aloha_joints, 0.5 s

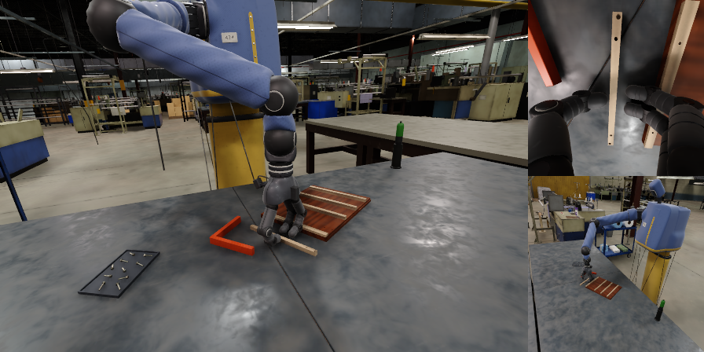R joints 77 21 -108 79 -65 -10 27, 801 -89 6, 1 -2 -100, -51 86 -2, 25, tips 0 -24 158, 15 24 161, -15 24 161. Torso joints 841. Base. Camera 1343 -292 374, -91 27 -31, 30 95 -6
[1.338, 0.374, -1.891, 1.382, -1.143, -0.168, 0.471, 0.17, 0.000, -0.024, 0.158, 0.015, 0.024, 0.161, -0.015, 0.024, 0.161, 0.841, 0.000, 0.000, 0.000]

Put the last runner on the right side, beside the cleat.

[1.336, 0.367, -1.892, 1.357, -1.140, -0.164, 0.456, 0.16, 0.000, -0.024, 0.158, 0.015, 0.023, 0.161, -0.015, 0.023, 0.160, 0.841, 0.000, 0.000, 0.000]
